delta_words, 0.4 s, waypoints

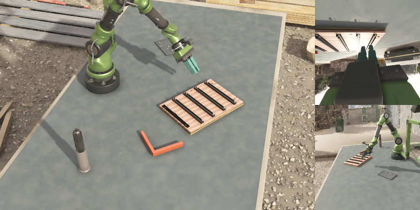R 154 1108 1495, 53 76 -38, 57 1 82, 11. Camera 1203, -1 66 75, 100 2 0

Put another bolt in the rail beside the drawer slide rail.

R left 49 down 3 away 148 tipaway 8 ccw 22 tipleft 17 close 1
